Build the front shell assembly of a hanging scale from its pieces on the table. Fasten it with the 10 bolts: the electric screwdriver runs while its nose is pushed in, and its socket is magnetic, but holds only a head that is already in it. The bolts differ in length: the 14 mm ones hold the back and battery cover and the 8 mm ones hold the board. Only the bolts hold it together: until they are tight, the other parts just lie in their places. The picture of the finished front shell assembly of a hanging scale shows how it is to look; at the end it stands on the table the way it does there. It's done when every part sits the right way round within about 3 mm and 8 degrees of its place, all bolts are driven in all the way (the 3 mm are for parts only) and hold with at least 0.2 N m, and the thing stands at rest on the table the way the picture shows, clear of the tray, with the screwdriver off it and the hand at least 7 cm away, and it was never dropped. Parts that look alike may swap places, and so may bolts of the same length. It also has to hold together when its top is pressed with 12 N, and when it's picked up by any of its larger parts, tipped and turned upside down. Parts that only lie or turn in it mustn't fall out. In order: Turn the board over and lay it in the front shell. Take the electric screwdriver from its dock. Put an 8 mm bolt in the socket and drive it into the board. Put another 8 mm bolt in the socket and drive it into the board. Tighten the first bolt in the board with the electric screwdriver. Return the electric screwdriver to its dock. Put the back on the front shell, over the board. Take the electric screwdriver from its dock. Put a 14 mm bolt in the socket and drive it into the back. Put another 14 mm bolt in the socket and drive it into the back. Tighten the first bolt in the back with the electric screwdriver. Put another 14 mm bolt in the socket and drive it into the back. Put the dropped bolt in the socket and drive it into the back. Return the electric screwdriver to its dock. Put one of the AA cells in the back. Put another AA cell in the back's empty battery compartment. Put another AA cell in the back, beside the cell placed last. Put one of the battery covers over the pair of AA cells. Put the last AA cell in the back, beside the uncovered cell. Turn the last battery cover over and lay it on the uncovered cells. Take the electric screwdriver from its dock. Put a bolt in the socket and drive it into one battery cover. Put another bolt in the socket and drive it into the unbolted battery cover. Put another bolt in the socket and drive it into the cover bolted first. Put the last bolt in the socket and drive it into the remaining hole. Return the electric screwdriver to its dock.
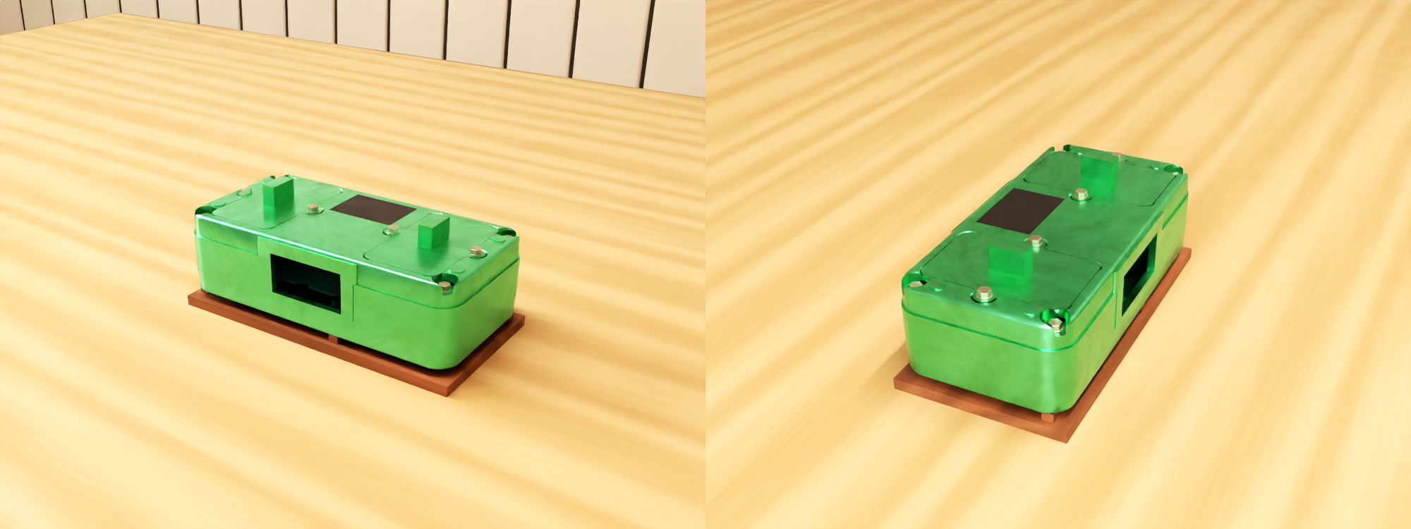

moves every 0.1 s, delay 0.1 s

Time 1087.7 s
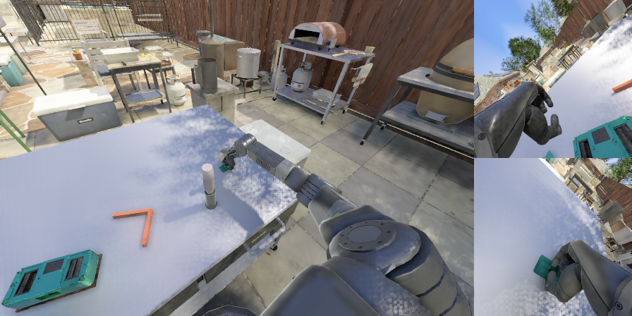C542 R493651401500600500440500580000t518534607i519555608m507544574r490540566l479539560e563603327 L374604288472588539534547418007t517469607i518436608m507457574r490460566l478461559e392606177 E463539

Rt500501498i500498498m500500499r500500498l500500499
Rm500500497r500500497l500500497
Rt500503499i500498499r500500497
Ri500497499m500500497r500500497l501500497
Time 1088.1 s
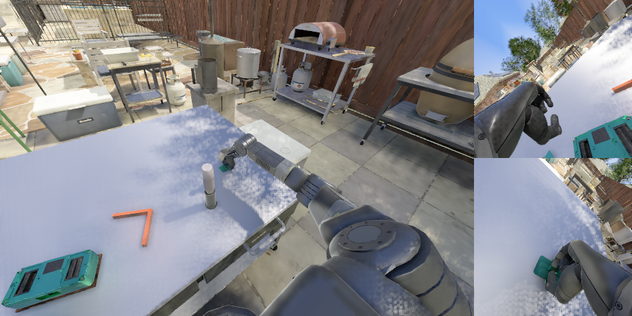C542 R493651401500600500440500580000t518534606i519554608m507544573r490540564l478540558e563603326 L374604288472588539534547418007t517469607i518436608m507457574r490460566l478461559e392606177 E463539

Rm500500497r500500497
Rm500500497r500501498l500501498
Rr500501498
hold
